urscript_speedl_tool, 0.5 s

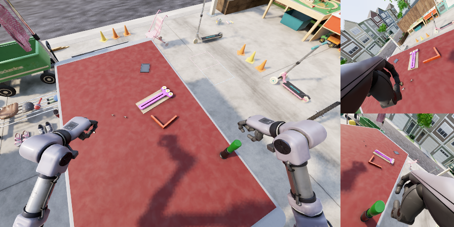R 335 580 255, -1 100 0, -45 0 90, 6, tips 16 31 108, 22 61 109, 5 43 74, -11 40 66, -27 38 60. L -361 599 280, 0 97 26, -34 24 -91, 0, tips 15 -39 108, 21 -51 109, 5 -45 63, -12 -42 56, -28 -41 51. Base. Head 0 58. Camera 1627, 0 85 53, 100 0 0

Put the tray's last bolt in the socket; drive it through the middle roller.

speedl(in_tool([0.000, 0.000, 0.000, 0.00, 0.00, 0.00]), a=5) # right
rq_move(239) # right
set_thumb([0.000, 0.000, 0.000]) # right
set_index([0.000, 0.000, 0.000]) # right
set_middle([0.000, 0.000, 0.000]) # right
set_ring([0.000, 0.000, 0.000]) # right
set_little([0.000, 0.000, 0.000]) # right
speedl(in_tool([0.000, 0.000, 0.000, 0.00, 0.00, 0.00]), a=5) # left
rq_move(254) # left
set_thumb([0.000, 0.000, 0.000]) # left
set_index([0.000, 0.000, 0.000]) # left
set_middle([0.000, 0.000, 0.000]) # left
set_ring([0.000, 0.000, 0.000]) # left
set_little([0.000, 0.000, 0.000]) # left
set_base([-0.010, 0.005, -0.005])
set_head([0.00, 0.00])
